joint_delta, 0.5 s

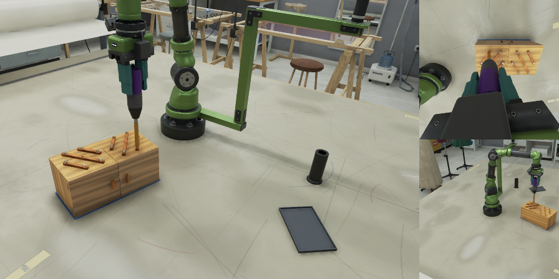R joints 42 5 60 94 -34 100 -98, 341 90 1058, 0 2 -100, 100 -9 0, 37. Camera 879 607 1348, -75 -42 -51, -52 85 6

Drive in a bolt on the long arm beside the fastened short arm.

R423610488392379564527490
